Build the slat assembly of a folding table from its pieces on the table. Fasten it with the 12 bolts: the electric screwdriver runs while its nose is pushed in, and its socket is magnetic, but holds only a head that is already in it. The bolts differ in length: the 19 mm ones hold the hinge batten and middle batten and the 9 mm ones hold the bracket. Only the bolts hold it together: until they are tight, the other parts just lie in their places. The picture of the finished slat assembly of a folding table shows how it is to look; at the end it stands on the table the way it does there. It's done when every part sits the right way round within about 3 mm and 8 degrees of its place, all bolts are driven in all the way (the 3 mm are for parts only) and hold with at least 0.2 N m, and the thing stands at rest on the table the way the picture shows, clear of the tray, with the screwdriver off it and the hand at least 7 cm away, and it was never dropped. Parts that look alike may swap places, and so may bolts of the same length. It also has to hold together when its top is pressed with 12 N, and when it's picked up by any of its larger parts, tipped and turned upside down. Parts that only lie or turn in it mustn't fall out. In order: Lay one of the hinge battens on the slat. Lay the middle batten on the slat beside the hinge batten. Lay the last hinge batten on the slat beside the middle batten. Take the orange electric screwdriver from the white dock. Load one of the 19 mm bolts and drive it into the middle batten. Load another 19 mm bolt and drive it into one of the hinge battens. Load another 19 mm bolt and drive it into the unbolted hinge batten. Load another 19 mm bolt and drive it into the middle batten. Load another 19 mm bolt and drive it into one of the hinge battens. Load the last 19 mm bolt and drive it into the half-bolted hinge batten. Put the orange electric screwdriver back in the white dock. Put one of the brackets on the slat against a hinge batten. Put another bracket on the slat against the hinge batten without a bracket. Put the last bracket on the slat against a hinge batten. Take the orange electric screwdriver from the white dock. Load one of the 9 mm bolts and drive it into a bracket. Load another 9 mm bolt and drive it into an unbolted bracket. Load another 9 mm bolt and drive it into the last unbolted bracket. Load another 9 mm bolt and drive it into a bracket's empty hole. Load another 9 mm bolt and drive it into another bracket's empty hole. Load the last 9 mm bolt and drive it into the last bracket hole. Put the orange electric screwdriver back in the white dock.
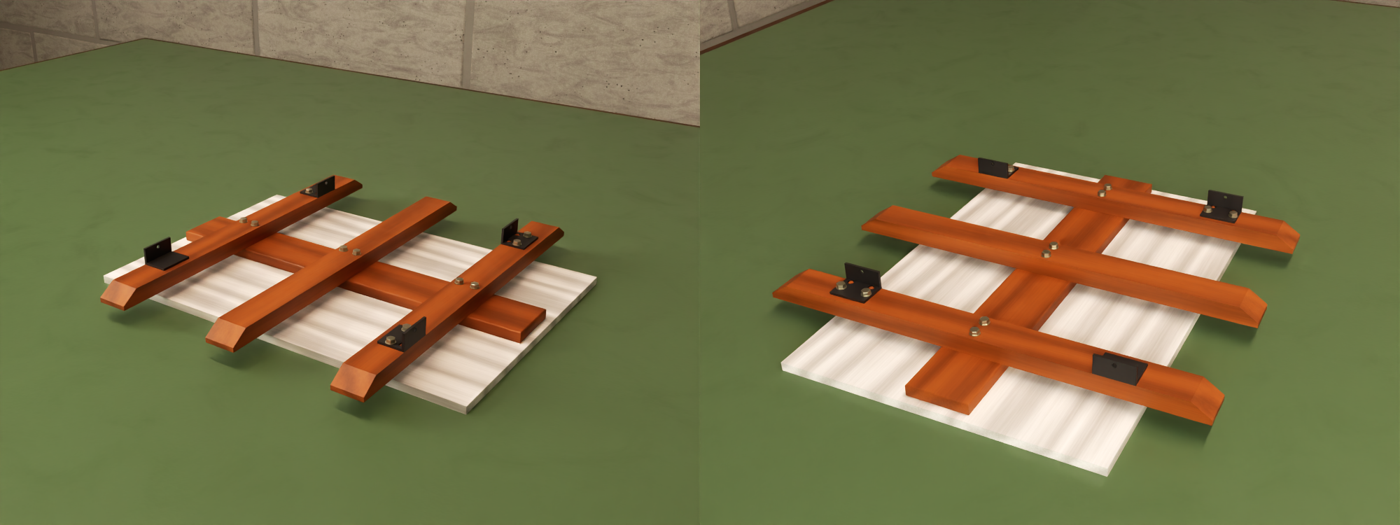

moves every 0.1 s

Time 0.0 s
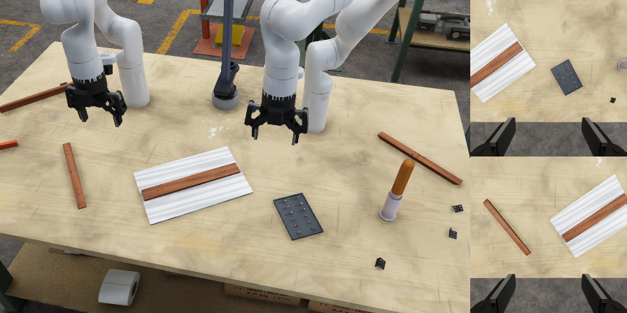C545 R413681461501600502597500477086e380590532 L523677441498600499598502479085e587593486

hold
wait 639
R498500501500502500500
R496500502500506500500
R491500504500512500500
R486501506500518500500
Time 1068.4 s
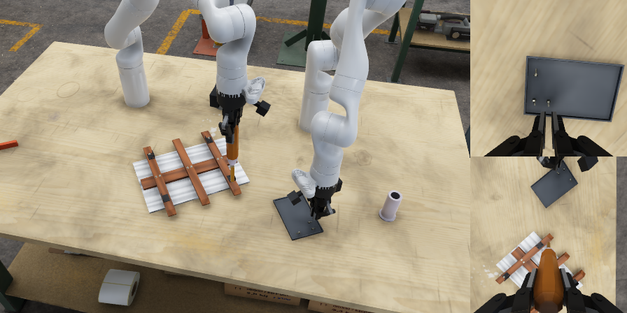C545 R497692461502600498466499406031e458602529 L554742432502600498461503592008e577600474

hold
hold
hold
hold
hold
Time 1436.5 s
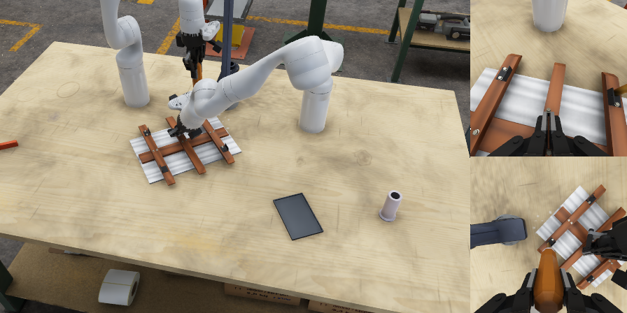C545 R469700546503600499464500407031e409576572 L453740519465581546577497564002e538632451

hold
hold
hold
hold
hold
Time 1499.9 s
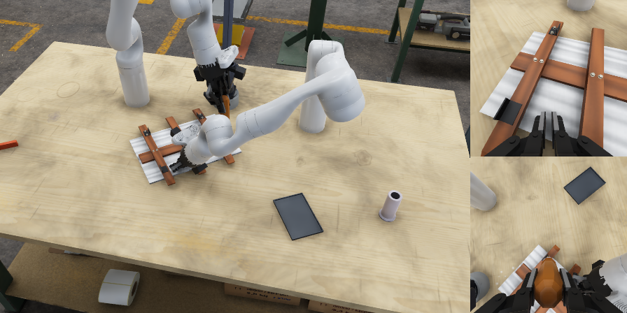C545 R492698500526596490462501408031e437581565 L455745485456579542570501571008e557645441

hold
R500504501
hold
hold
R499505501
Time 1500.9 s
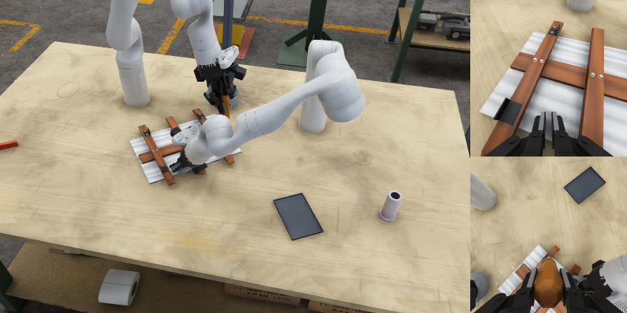C545 R492699500526596490462500408031e438581565 L455745485456579542570501571008e557646441

hold
hold
hold
hold
R499504501
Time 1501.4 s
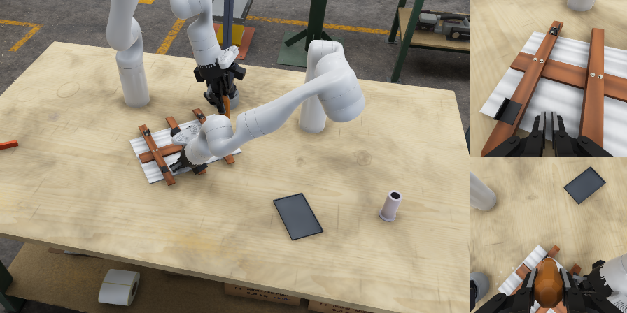C545 R492699500526596490462500408031e438581565 L455745485456579542570501571008e557646441

hold
R499505501
hold
hold
hold
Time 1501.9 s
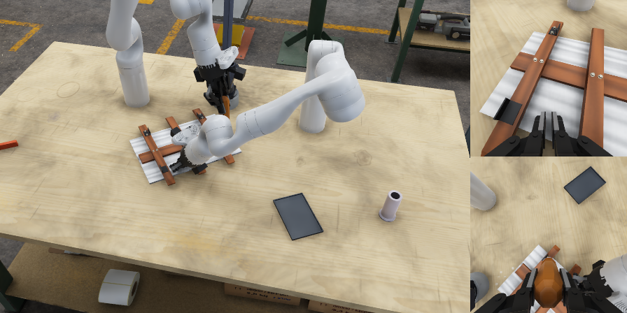C545 R492699500526596490462501408031e438581565 L455745485456579542570501571008e557646441

hold
hold
hold
hold
R499504500
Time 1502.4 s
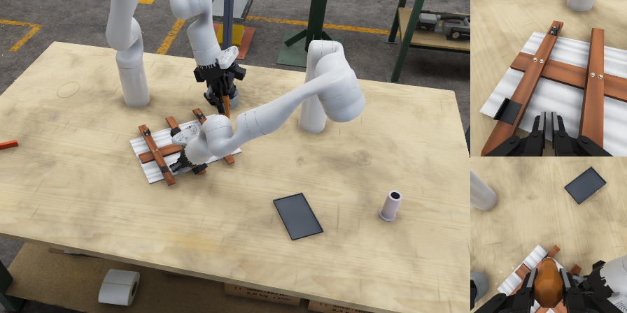C545 R492699500526596490462500407031e438581565 L455745485456579542570501571008e557646441

hold
hold
R499504501
hold
R499505501
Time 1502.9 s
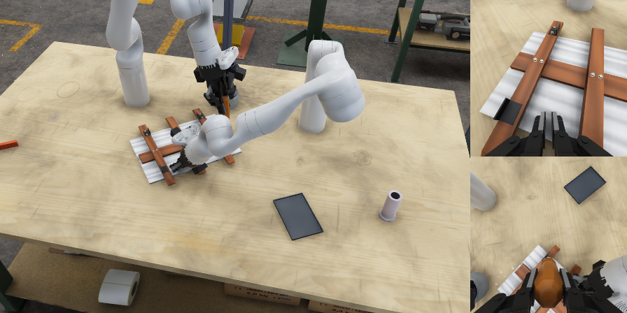C545 R492699500526596490462501408031e438582564 L455745485456579542570501571008e557646441

hold
hold
hold
hold
hold
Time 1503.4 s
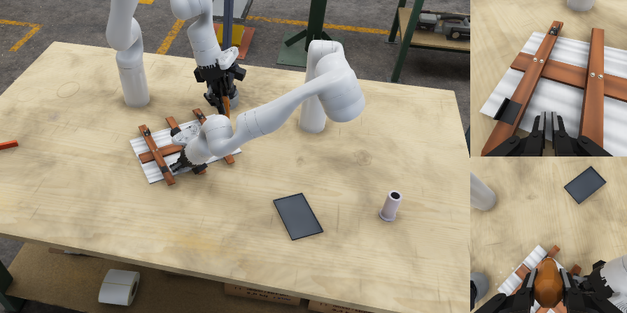C545 R492699500526596490462501408031e438582564 L455745485456579542570501571008e557646441

hold
hold
hold
hold
hold
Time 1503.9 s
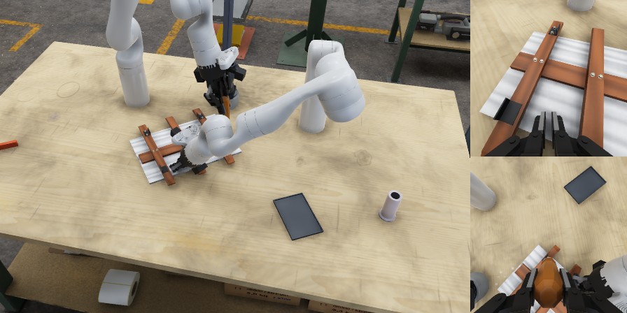C545 R492699500526596490462501408031e438582564 L455745485456579542570501571008e557646441

hold
hold
hold
hold
hold
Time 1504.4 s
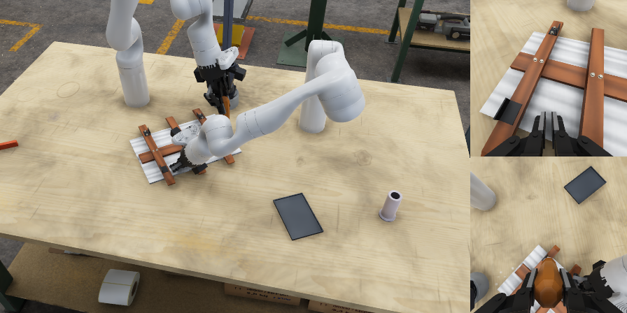C545 R492699500526596490462500408031e438582564 L455745485456579542570501571008e557646441

hold
hold
hold
hold
hold
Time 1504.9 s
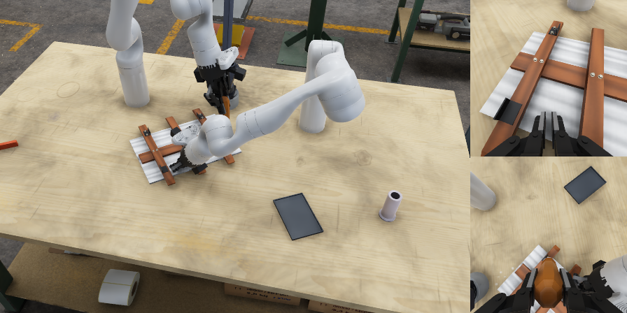C545 R492699500526596490462501408031e438582564 L455745485456579542570501571008e557646441

hold
R499504501
R499503501
R499501500
R500497500
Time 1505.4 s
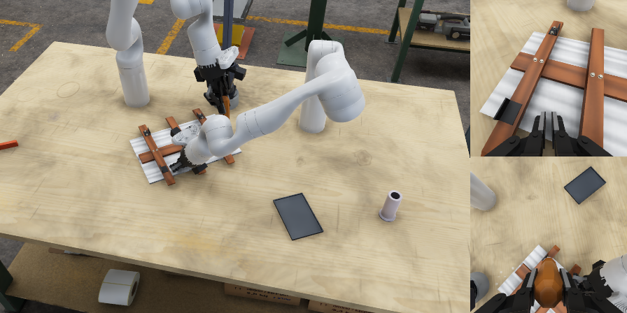C545 R492698500526596490462501408031e438581565 L455745485456579542570501571008e557646441

R500494500
R499492501
R499489502
R498492505
R497496508
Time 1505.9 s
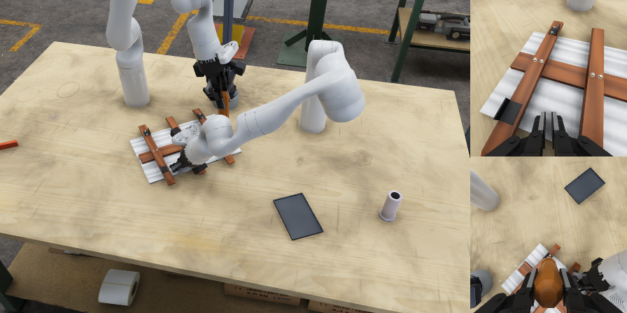C545 R491695501526596490462501408031e435581566 L455745485456579542570501571008e557646441

R497499508
R498501507
R499503505
R499503503
R499503501
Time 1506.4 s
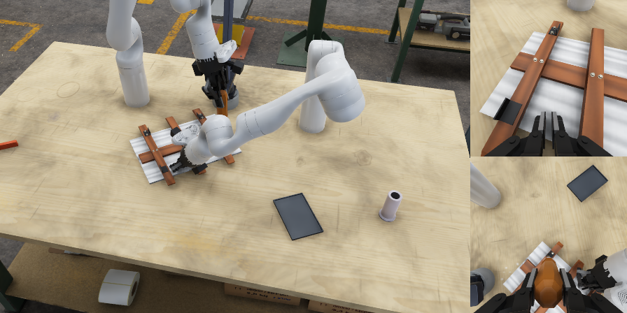C545 R490697504526596490462501408031e433580567 L455745485456579542570501571008e557646441

R499503500
R499502500
R500502500
R500502500
R500503501
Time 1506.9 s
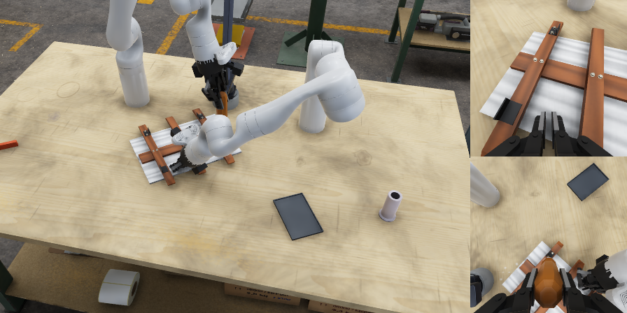C545 R490698504525596490462500408031e434580567 L455745485456579542570501571008e557646441

R499504502
R499505502
R499506501
R499506501
R499506501
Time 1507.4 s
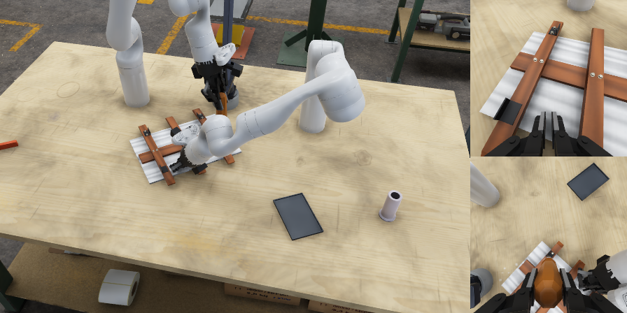C545 R490699504526596490462500408031e434580567 L455745485456579542570501571008e557646441

hold
hold
hold
hold
hold
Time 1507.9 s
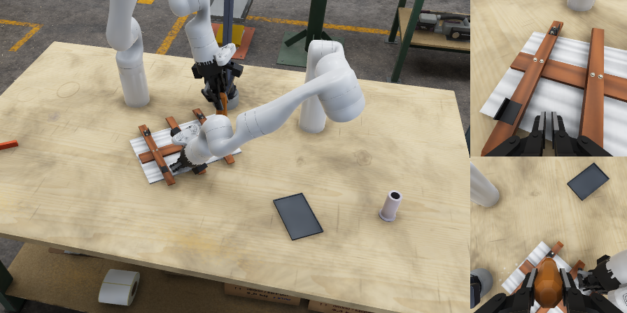C545 R490699504526596490462500408031e434580567 L455745485456579542570501571008e557646441

hold
hold
hold
hold
hold
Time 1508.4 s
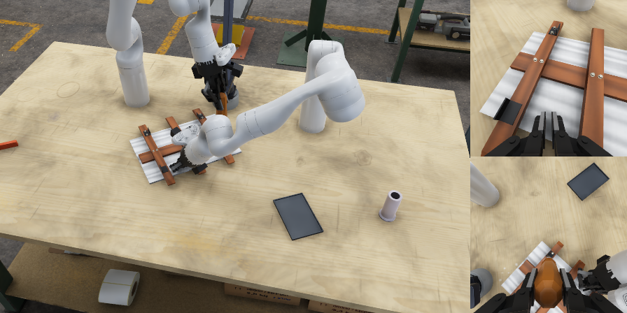C545 R490699504526596490462500408031e434580567 L455745485456579542570501571008e557646441

hold
hold
hold
hold
hold
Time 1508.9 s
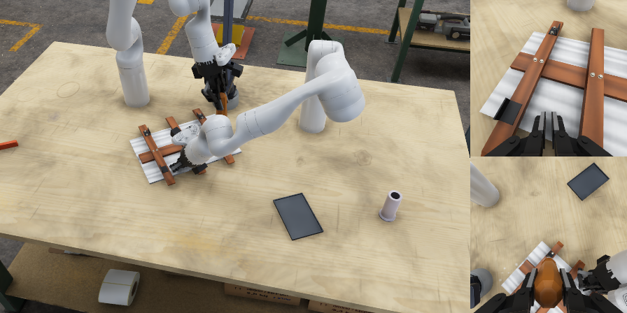C545 R490699504526596490462500408031e434580567 L455745485456579542570501571008e557646441

hold
hold
hold
hold
hold
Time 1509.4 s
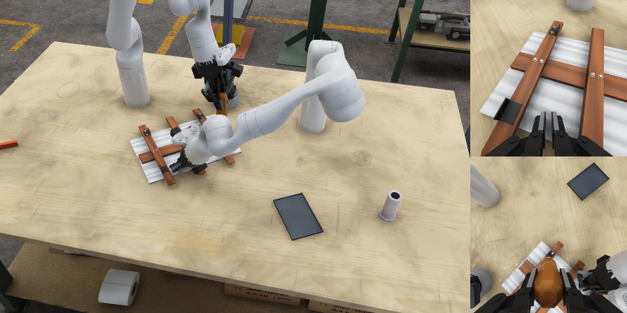C545 R490699504526596490462500408031e434580567 L455745485456579542570501571008e557646441

hold
hold
hold
hold
hold
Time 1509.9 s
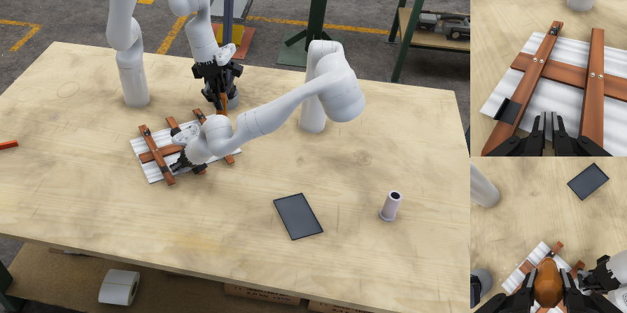C545 R490699504526596490462500408031e434580567 L455745485456579542570501571008e557646441

hold
hold
hold
hold
hold
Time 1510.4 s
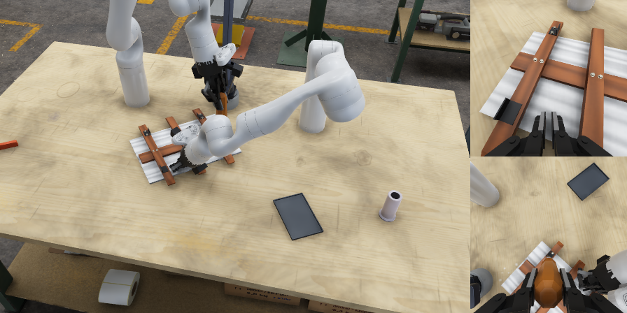C545 R490699504526596490462500408031e434580567 L455745485456579542570501571008e557646441

hold
hold
hold
hold
hold
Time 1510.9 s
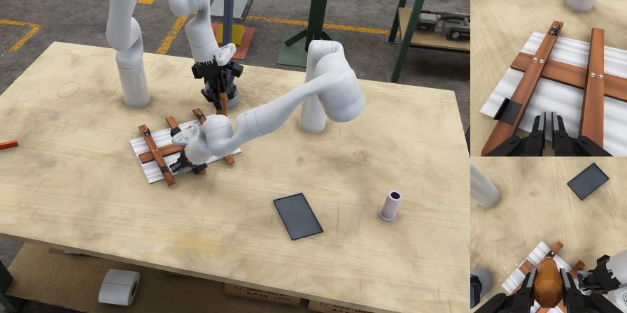C545 R490699504526596490462500408031e434580567 L455745485456579542570501571008e557646441

hold
hold
hold
hold
hold
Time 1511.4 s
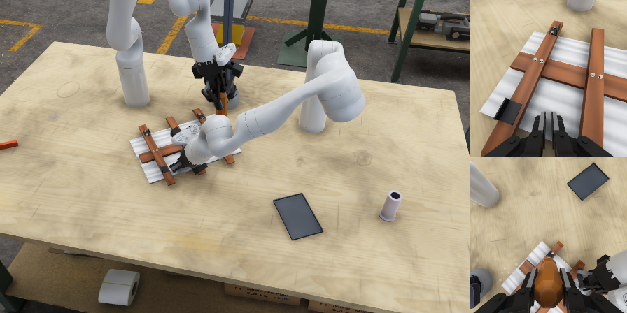C545 R490699504526596490462500408031e434580567 L455745485456579542570501571008e557646441

hold
hold
hold
hold
hold
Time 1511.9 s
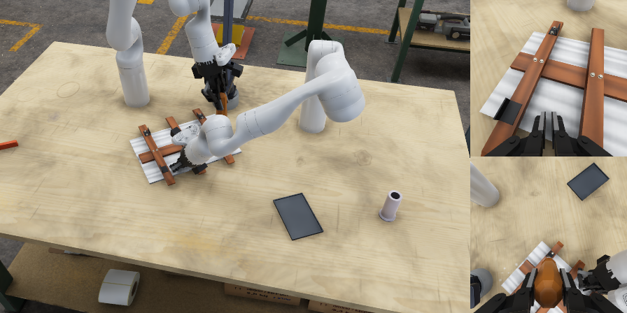C545 R490699504526596490462500408031e434580567 L455745485456579542570501571008e557646441

hold
hold
hold
hold
hold
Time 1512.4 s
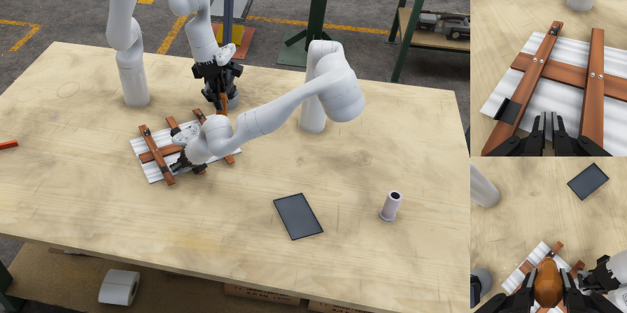C545 R490699504526596490462500408031e434580567 L455745485456579542570501571008e557646441

hold
hold
hold
hold
hold
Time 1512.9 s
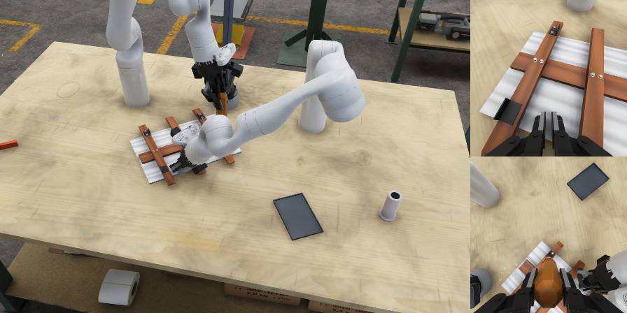C545 R490699504526596490462500408031e434580567 L455745485456579542570501571008e557646441

hold
hold
hold
hold
hold
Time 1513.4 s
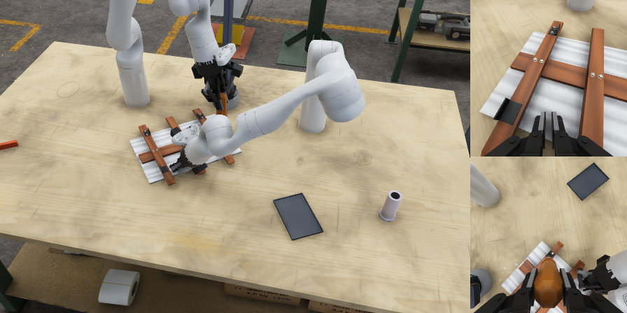C545 R490699504526596490462500408031e434580567 L455745485456579542570501571008e557646441

hold
hold
hold
hold
hold
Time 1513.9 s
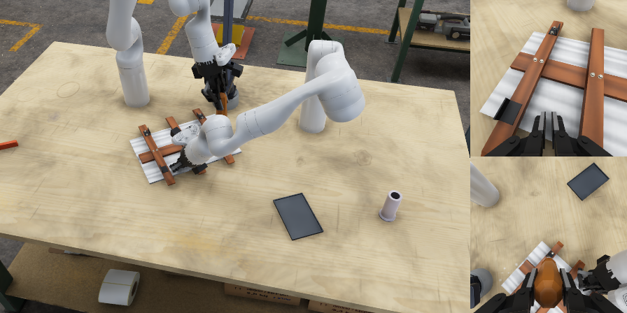C545 R490699504526596490462500408031e434580567 L455745485456579542570501571008e557646441

hold
hold
hold
hold
hold
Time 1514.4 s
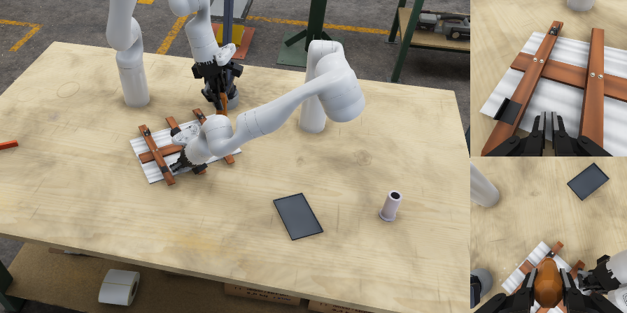C545 R490699504526596490462500408031e434580567 L455745485456579542570501571008e557646441

hold
hold
hold
hold
hold
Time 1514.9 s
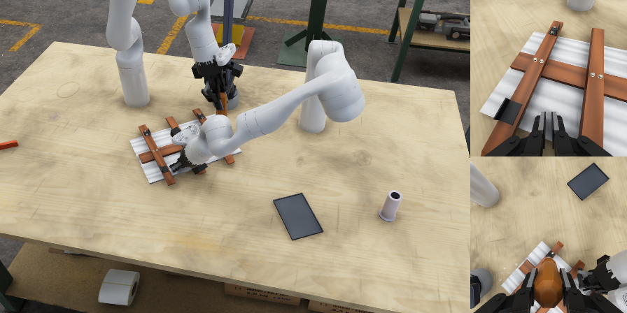C545 R490699504526596490462500408031e434580567 L455745485456579542570501571008e557646441

R500503501
R500501501
R500496501
R498490500
R493482500501502499500
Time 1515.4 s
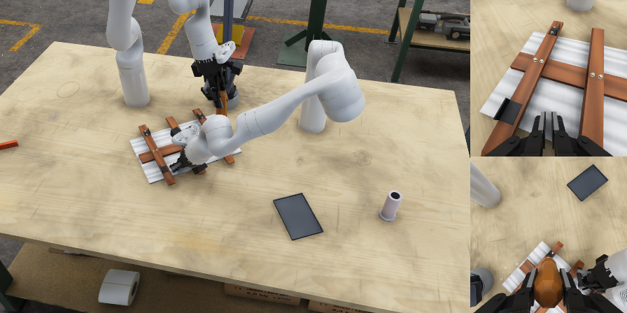C545 R489697504526596490461501408031e433580567 L455745485456579542570501571008e557646441

R485475499503505499500
R474475499504508498500 L501501499
R465476497504511497500 L501498499
R458477495505513497500 L503490497
R455479493506513497500 L506481493
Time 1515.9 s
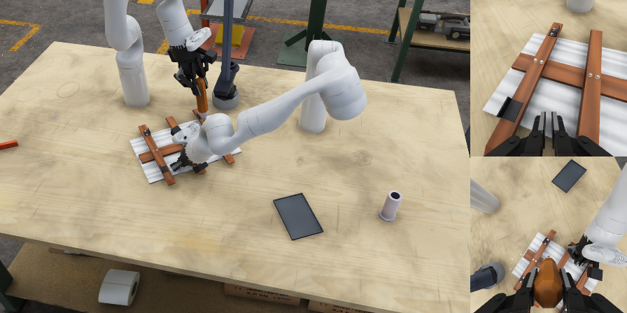C545 R475685503529595492447508415031e417577571 L455744485457580542570500572008e558644441

R454480489506513497500 L511475485
R454481485506514497500 L517473478e527493502
R457481481507514497500 L522471470
R460482477507514497500 L527473467
R463484471507514497500e528503481 L531479467
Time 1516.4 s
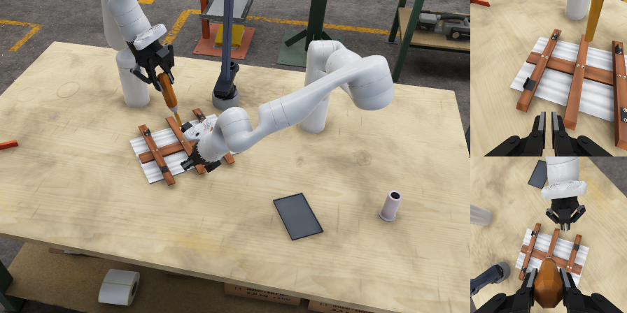C545 R449674493533594496427523435031e412577571 L467728471456580541570501572008e573639443

R466487465507514497500 L536484468
R473489460507513498500 L540490469
R478492456507513498500 L543494470
R487495454507513497500 L545497471
R494498452507514497500 L544496472
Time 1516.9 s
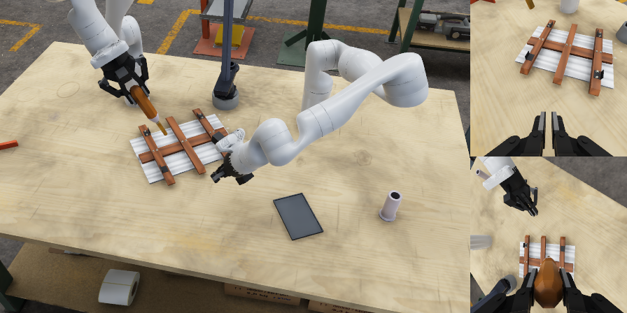C545 R437669471537593499415534459031e431583546 L489724454456580542570501572008e593639446

R505500452507514498500e518526445 L541492475498501500500
R512502453507514498500 L535487480494503500500
R521505456507513498500 L525480485487506500500
R527507459507513497500 L516473491482509500500e510469521
R533507465507513497500 L509468496479511499500
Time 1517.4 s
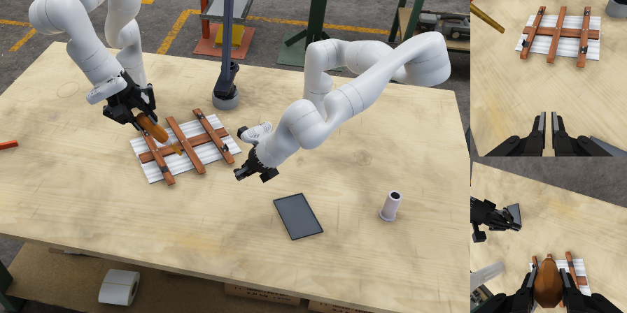C545 R447672447541591503410541487031e438598519 L504713446459587528576516563008e605631454

R535506469507513498500 L506466498478511499500
R540507474507512498500e512523478 L501464501478512498500
R542508479507512498500 L502465500478512497500
R545509484507512498500 L499465502478513496500
R546509487507513498500 L500465502478512495540
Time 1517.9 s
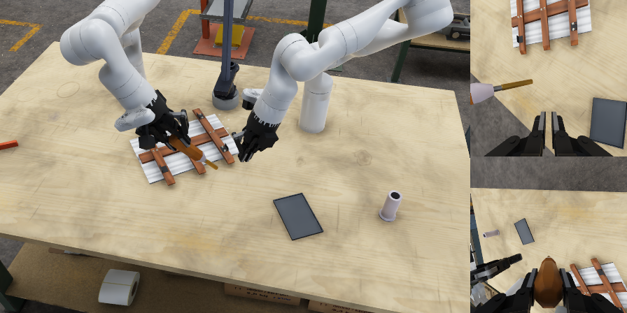C545 R468677435544590507411543514031e443611506 L505695447466594499589532533008e604609471

R546508490507512498500 L497464504478513493540
R542507492507511498500e513517491 L496464503478513492540
R532504495505508498500 L493464505479514491539
R522503497503505499500 L493464505479513490500
R512499498501503499500 L490465506480513488500
